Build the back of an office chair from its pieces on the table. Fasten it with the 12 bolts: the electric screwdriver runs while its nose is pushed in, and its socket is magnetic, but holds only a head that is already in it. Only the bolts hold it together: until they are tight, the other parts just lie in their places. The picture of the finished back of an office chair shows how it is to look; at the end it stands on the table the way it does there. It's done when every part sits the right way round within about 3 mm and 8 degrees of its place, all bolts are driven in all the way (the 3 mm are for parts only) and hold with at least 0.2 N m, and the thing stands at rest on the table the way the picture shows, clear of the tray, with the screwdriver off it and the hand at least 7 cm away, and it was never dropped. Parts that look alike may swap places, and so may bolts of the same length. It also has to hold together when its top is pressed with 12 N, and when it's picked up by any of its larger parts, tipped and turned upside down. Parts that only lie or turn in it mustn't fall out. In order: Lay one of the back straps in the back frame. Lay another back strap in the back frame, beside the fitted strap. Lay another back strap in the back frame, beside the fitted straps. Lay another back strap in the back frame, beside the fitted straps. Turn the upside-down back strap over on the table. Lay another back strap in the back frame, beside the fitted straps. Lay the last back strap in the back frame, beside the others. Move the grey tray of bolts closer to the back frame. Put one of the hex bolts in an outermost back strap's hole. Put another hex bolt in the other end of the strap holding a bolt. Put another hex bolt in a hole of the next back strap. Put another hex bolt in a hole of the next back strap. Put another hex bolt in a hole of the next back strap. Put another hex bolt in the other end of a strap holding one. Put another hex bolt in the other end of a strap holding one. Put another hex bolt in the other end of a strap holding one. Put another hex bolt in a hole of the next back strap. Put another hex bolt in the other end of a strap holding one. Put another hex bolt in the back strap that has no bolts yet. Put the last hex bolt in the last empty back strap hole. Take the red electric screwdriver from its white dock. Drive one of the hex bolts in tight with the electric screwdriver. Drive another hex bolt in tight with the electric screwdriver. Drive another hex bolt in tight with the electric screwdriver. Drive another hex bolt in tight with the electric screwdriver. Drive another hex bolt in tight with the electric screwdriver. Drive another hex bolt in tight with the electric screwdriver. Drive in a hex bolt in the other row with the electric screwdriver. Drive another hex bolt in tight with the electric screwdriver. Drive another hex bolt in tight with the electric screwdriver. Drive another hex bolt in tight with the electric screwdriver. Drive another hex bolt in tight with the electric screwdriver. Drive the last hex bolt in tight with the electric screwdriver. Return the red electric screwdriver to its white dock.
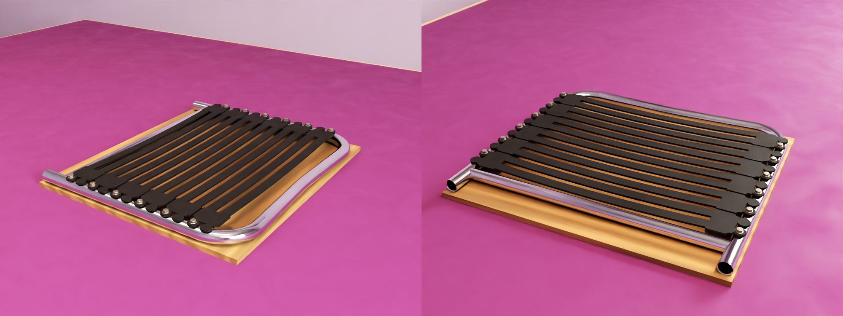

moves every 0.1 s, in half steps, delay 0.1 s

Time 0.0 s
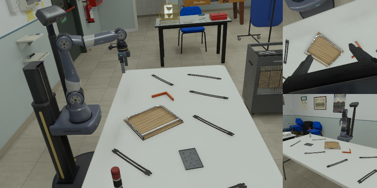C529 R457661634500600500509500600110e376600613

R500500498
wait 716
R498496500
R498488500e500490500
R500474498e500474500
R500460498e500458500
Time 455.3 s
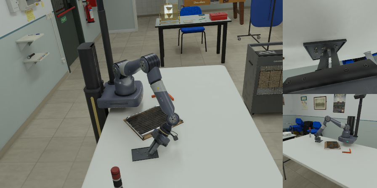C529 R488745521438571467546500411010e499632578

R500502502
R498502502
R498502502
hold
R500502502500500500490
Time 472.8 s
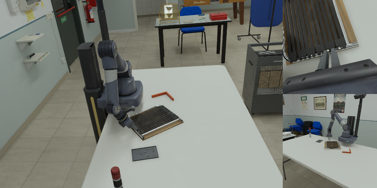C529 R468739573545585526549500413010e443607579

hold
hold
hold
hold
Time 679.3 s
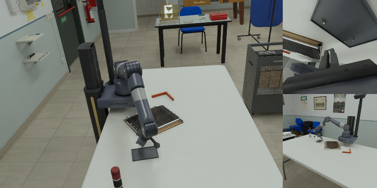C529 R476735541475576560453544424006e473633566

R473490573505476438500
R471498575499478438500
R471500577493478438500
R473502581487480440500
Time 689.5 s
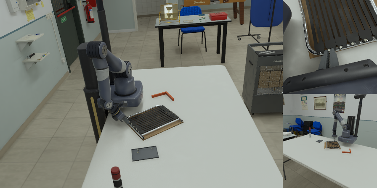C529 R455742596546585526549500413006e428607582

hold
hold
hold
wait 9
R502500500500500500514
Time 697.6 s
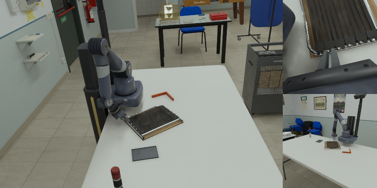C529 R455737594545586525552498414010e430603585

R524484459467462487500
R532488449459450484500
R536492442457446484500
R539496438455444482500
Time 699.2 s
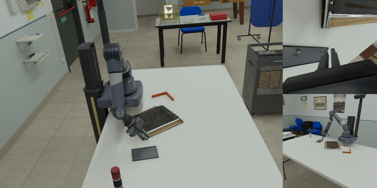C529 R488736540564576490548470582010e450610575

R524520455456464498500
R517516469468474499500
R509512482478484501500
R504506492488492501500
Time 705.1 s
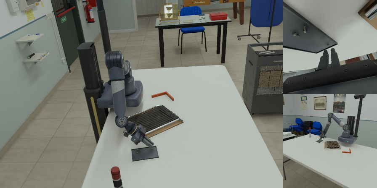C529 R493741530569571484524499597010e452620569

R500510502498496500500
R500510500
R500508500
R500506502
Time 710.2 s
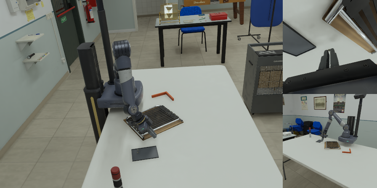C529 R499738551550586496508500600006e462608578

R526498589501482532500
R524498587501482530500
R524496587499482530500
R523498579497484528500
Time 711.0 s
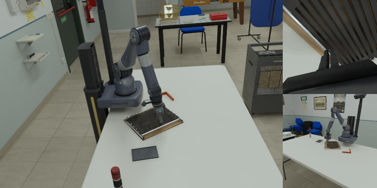C529 R509738586509600501483500599006e489597601

R517500571495488524500
R519498575495486526500
R519496575493484528500
R519498575491484528500
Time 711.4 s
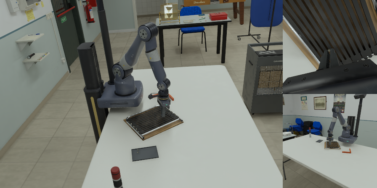C529 R513737602489599497473500596006e500597613

R519500577491484528500
R523498581489482530500
R525498579487482531500
R521502569487484529500
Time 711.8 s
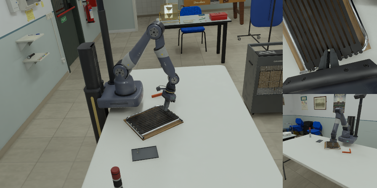C529 R519737619468594485460501592006e512600631

R516506557489486524500
R510508538493490516500
R505508522496494510500
R502504508
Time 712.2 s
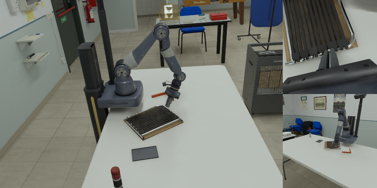C529 R522738630455586475451501587006e521607645

hold
hold
hold
hold
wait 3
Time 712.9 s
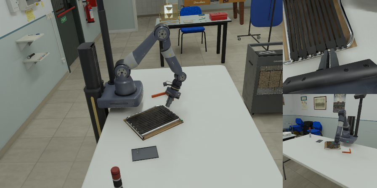C529 R522739630455585474451500587006e522608646

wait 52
R500502500
R500506500
R500508500
R498506498
hold
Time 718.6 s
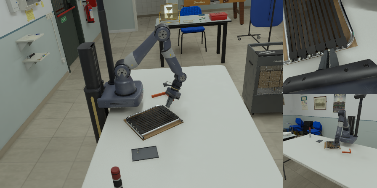C529 R523740631455585474451500587006e523609646

R496500500
R498500500
R500502500
R498502500
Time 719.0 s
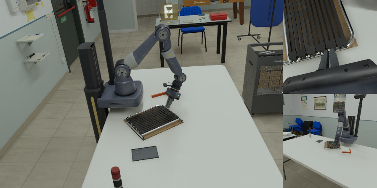C529 R522740631455585474451500587006e523610646

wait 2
R498500500
hold
R500500498
R500500498
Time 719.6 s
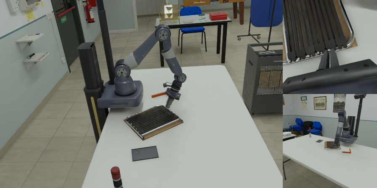C529 R522741631455585474451500587006e523610646

hold
R498500500
hold
hold
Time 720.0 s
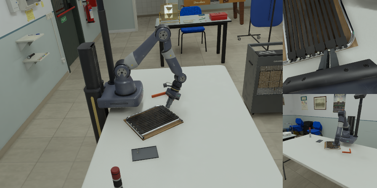C529 R522741631455585474451500587006e523610646

hold
hold
hold
R500502500
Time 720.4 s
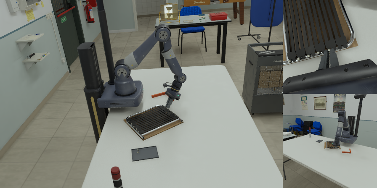C529 R522741631455585474451500587006e523610646

hold
R498502500
R498502500
hold
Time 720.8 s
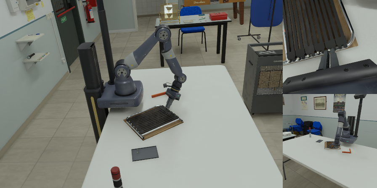C529 R522742631455585474451500587006e524611646

hold
hold
hold
hold
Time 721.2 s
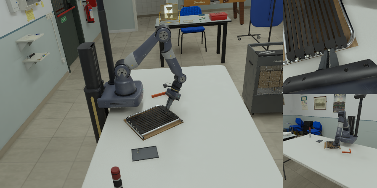C529 R522742631455585474451500587006e524611646

hold
hold
hold
hold
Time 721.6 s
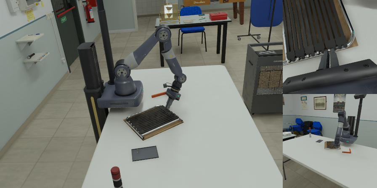C529 R522742631455585474451500587006e524611646

hold
hold
hold
hold
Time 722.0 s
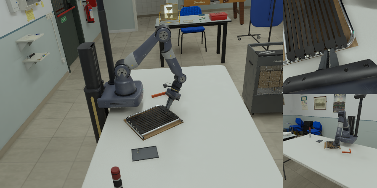C529 R522742631455585474451500587006e524611646

hold
hold
hold
hold
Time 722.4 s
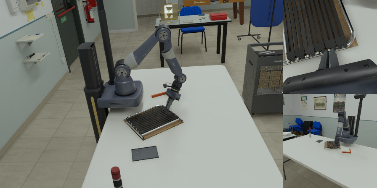C529 R522742631455585474451500587006e524611646

hold
R498500496
hold
R498500496
hold
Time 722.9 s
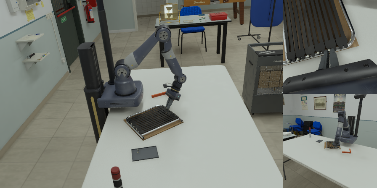C529 R522742630455585475451500587006e524611646

hold
R500498500500500500515
R500498500500500500504
hold
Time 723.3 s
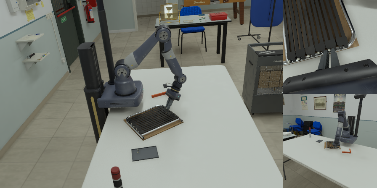C529 R522742630455585474451500587013e524611646

R498498498
R498494498
R498490500
R498486502
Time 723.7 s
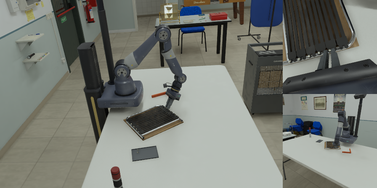C529 R522741630455585474451500587010e523610646

R498488502
R496492502
R498496502
hold
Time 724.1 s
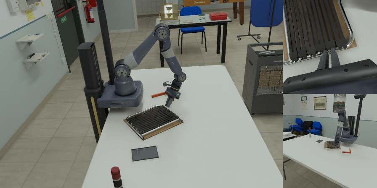C529 R522739631455585474451500587010e522609646

hold
hold
hold
hold
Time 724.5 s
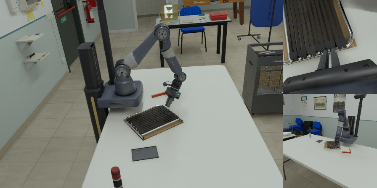C529 R522739631455585474451500587010e522609646

hold
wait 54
R494492490500500498500
R485482479504504494500
R474480459507510486500
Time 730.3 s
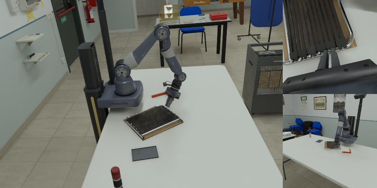C529 R522738630455586474451500587010e521608646

R465486441511514478500
R459494430513516473500
R459496424513516471500
R459496422511516472500
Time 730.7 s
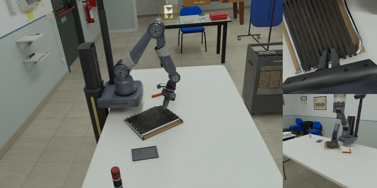C529 R515736618466593485460500591010e512600633

R461496424509516474500
R463498426507514476500
R465500425505514478500
R465502429505514480500
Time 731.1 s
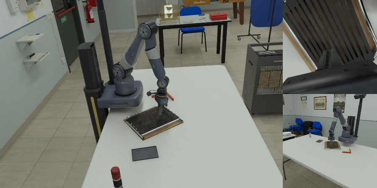C529 R506735601485599496471500596010e498595615

R467500433503512480500
R469500439503512478500
R469502441503512478500
R469502437503512478500
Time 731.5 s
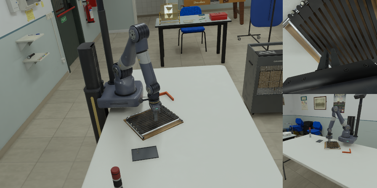C529 R499736587502600501481500598010e486595603

R467502429503512478500
R465504423503512476500
R461506422501514474500
R457506420501516472500
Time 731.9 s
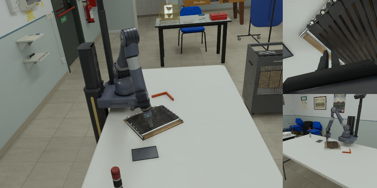C529 R492736572520598503491499600010e472597592

R456502418501516470500
R456502414499516470500
R454502406497518468500
R458504408497518468500
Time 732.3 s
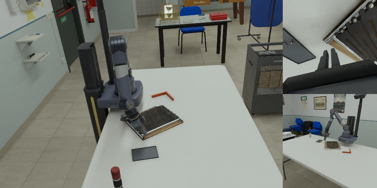C529 R482737553541591499503499600010e456604581

R460504410497518468500
R467508421495518470500
R471514433495516474500
R480514451495512480500
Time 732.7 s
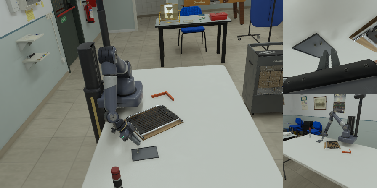C529 R473739533561579490517500599010e442615573

R487510469495508486500
R493504484498506492500
hold
R502500502
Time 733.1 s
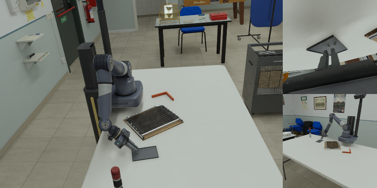C529 R470741525569571484523500597010e436622569

hold
hold
hold
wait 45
R502500502500498500500
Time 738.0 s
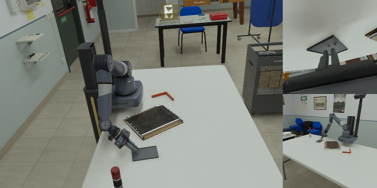C529 R470741525569571484524500597010e436622569

R506504502500494500500
R508508502500492500500
R508508500
R506508500
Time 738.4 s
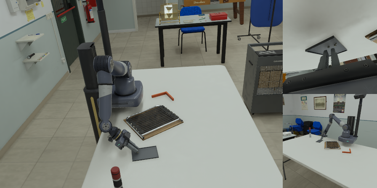C529 R471743525569571486520500598010e437624568

R502508502
R500506502
R500504500
R502504500
